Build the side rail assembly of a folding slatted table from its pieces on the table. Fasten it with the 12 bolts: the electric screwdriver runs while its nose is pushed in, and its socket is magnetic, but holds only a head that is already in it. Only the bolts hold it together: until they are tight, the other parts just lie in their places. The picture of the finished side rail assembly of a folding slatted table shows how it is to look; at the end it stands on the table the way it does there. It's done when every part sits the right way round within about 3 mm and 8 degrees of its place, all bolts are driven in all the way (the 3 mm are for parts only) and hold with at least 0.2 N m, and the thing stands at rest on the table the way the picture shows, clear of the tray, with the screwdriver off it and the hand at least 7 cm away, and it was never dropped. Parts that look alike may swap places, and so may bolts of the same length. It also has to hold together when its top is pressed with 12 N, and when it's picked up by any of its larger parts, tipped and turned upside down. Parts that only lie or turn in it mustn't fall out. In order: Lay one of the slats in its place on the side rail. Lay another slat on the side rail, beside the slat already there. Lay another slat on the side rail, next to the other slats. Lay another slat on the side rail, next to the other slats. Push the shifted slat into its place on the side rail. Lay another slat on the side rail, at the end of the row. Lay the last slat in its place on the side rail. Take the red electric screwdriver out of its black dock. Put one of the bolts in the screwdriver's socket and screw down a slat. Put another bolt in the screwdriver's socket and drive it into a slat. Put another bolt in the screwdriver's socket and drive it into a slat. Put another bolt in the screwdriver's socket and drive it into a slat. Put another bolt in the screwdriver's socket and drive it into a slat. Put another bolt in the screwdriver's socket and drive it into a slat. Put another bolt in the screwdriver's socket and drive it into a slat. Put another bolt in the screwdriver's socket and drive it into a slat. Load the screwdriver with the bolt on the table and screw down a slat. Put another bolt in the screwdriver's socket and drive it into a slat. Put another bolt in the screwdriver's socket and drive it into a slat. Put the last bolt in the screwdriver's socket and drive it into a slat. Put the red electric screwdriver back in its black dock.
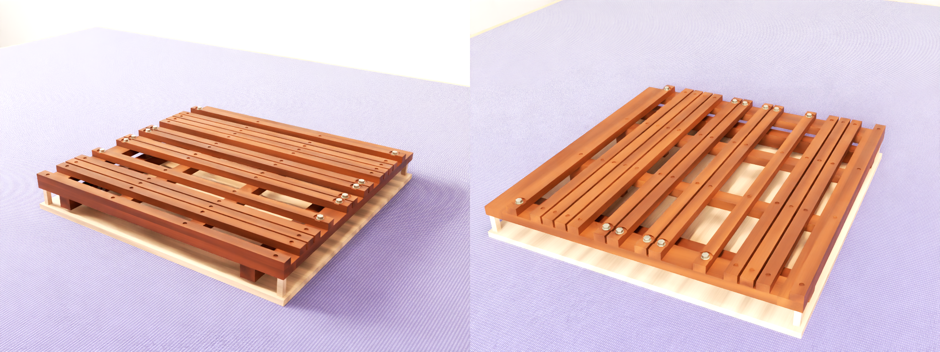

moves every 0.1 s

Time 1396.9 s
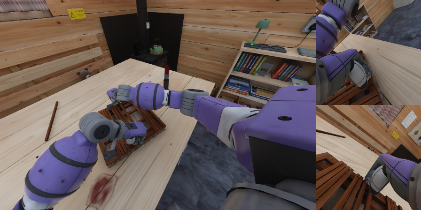C545 R432611366478595522433469567000t521544580i517547624m506544575r490540566e532567321 L479611303499600500419499441000t521456580i517452625m506456574r490460566e422585231 E463545

hold
hold
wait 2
Ri500502501
hold
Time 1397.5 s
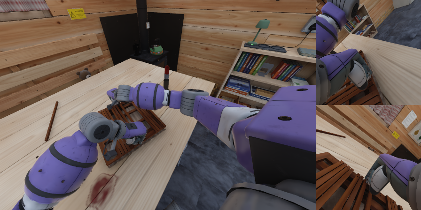C545 R432612366479595522433470567000t521544580i517548625m506544575r490540566e532567321 L479611303499600500419499441000t521456580i517452625m506456574r490460566e422585231 E463545

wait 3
Ri500499500
hold
hold
Ri500499500
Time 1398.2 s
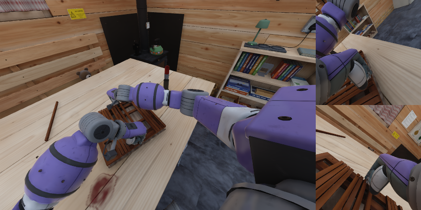C545 R432611366478595522433469567000t521544580i517548625m506544575r490540566e532567321 L479611303499600500419499441000t521456580i517452624m506456574r490460566e422585231 E463545

hold
hold
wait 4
Ri500499500
Ri500498499
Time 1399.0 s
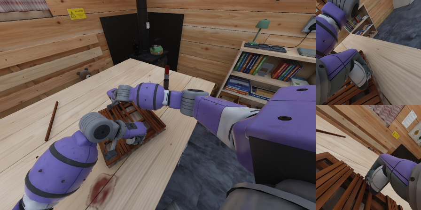C545 R432612366479595522433469567000t521544580i517549625m506544575r490540566e532567321 L479611303499600500419499441000t521456580i517452624m506456574r490460566e422585231 E463545

hold
Ri500499500
hold
hold
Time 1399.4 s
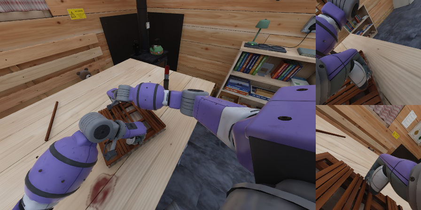C545 R432612366479595522433469567000t521544580i517547624m506544575r490540566e532567321 L479611303499600500419499441000t521456580i517452624m506456574r490460566e422585231 E463545

Ri500501500
Ri500501500
Ri499500500
hold
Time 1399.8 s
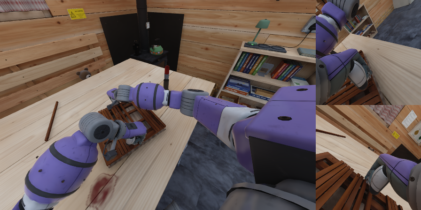C545 R432612366479595522433470567000t521544580i517548624m506544575r490540566e532567321 L479611303499600500419499441000t521456580i517452624m506456574r490460566e422585231 E463545

Ri500499500
Ri500499500
hold
Li499500500
hold
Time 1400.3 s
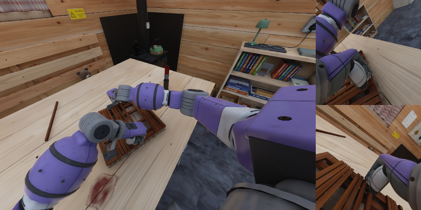C545 R432611366478595522433469567000t521544580i517547624m506544575r490540566e532567321 L479611303499600500419499441000t521456580i517452625m506456574r490460566e422585231 E463545

Ri500501500
hold
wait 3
Ri499503501
hold
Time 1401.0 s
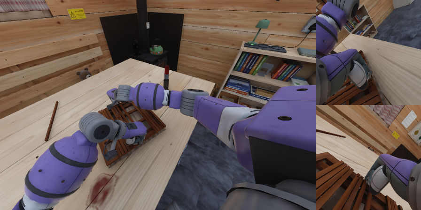C545 R432612366479595522433469567000t521544580i518546624m506544575r490540566e532567321 L479611303499600500419499441000t521456580i517452625m506456574r490460566e422585231 E463545

Ri499504501
hold
hold
Ri499504501
hold
Ri499505501
hold
hold
Ri499505501
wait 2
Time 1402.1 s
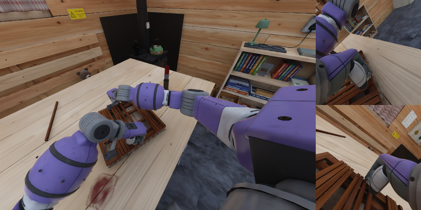C545 R432611366478595522433469567000t521544580i517549625m506544575r490540566e532567321 L479611303499600500419499441000t521456580i517452625m506456574r490460566e422585231 E463545

Ri500501500
hold
hold
Ri500501500
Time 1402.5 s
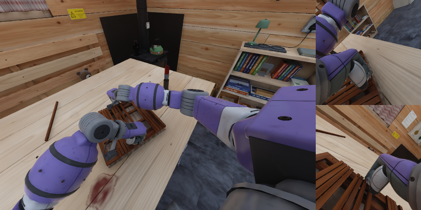C545 R432611366479595522433469567000t521544580i517547624m506544575r490540566e532567321 L479611303499600500419499441000t521456580i517452625m506456574r490460566e422585231 E463545

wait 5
Ri499503501
hold
Ri499503501
Li500499500
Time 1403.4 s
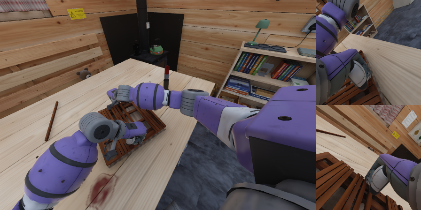C545 R432612366479595522433470567000t521544580i517549625m506544575r490540566e532567321 L479611303499600500419499441000t521456580i517452625m506456574r490460566e422585231 E463545

hold
Ri500499500 Li500499500
Ri500498499 Li500498501
hold
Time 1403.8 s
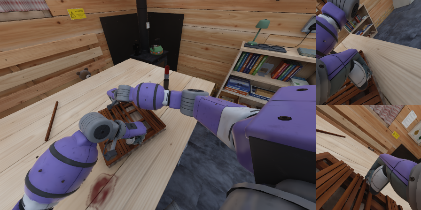C545 R432612366479595522433469567000t521544580i517549625m506544575r490540566e532567321 L479611303499600500419499441000t521456580i518454624m506456575r490460566e422585231 E463545

hold
Ri500499500
hold
Ri501497499
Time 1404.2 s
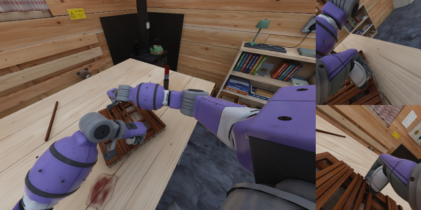C545 R432612366479595522433470567000t521544580i517549625m506544575r490540566e532567321 L479611303499600500419499441000t521456580i518452625m506456574r490460566e422585231 E463545

Ri500499500
hold
Ri500499500
Ri500499500
